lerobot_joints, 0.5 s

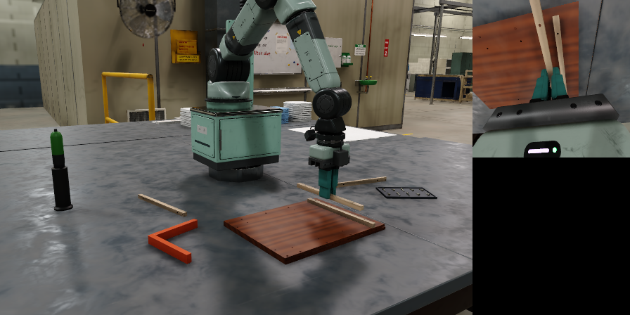R joints 7 53 13 104 -23 25 18, 473 -5 69, -1 1 -100, -7 100 1, 9. Camera 1164 -663 371, -85 48 -22, 50 87 0
{"j1.pos": 6.9, "j2.pos": 53.0, "j3.pos": 12.7, "j4.pos": 104.5, "j5.pos": -22.5, "j6.pos": 25.1, "j7.pos": 17.8, "grip.pos": 10}

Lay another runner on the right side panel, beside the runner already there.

{"j1.pos": 12.3, "j2.pos": 59.4, "j3.pos": 12.9, "j4.pos": 98.3, "j5.pos": -25.7, "j6.pos": 25.1, "j7.pos": 14.2, "grip.pos": 0}
